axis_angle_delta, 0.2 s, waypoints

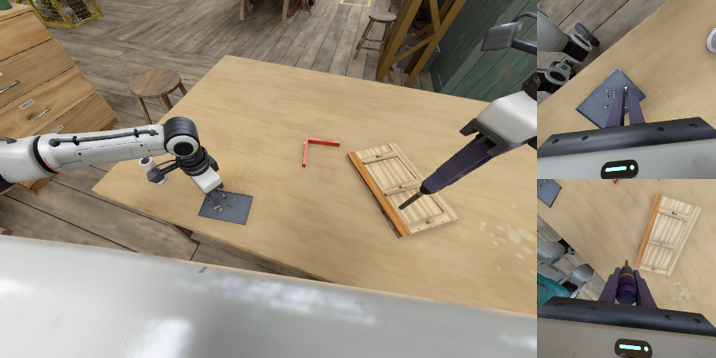R 369 -270 257, 0 0 -100, 50 -86 0, 29. L 390 219 17, 0 0 -100, 62 78 0, 9. Base. Camera 140 10 547, 54 8 -84, 14 -99 0

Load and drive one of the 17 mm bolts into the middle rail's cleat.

right position: 0.0 0.0 0.1; gripper: 0.0
left position: 0.0 0.1 -0.2; gripper: 1.0
base: 0.0 0.0 0.0
